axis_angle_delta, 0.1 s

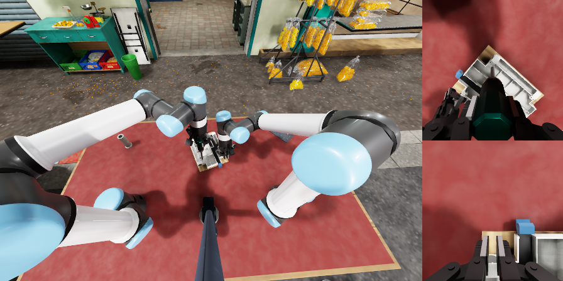R 316 -125 73, -29 -10 -95, -32 95 0, 9. L 308 26 258, -3 1 -100, 50 86 -1, 33. Camera -89 -5 852, 56 -4 -83, -6 -100 0

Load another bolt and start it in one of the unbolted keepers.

right position: 0.0 0.0 -0.1; gripper: 0.9
left position: 0.0 0.0 0.1; gripper: 0.0
